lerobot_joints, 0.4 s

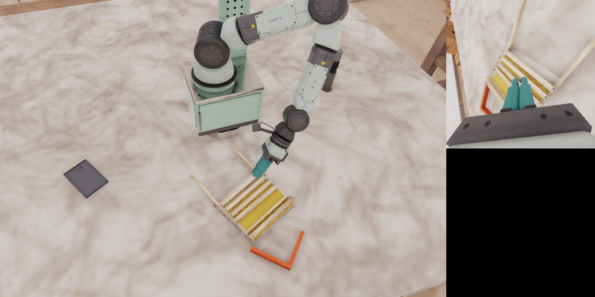R joints -67 59 -39 130 -26 12 -1, 343 16 98, 24 -60 -76, -86 23 -46, 6. Camera 901 -280 1010, -59 19 -78, 30 95 0
{"j1.pos": -66.5, "j2.pos": 59.2, "j3.pos": -38.9, "j4.pos": 130.5, "j5.pos": -26.3, "j6.pos": 12.3, "j7.pos": -0.8, "grip.pos": 7}

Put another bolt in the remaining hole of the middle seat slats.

{"j1.pos": -69.6, "j2.pos": 60.1, "j3.pos": -35.4, "j4.pos": 127.1, "j5.pos": -31.5, "j6.pos": 19.3, "j7.pos": -7.4, "grip.pos": 6}
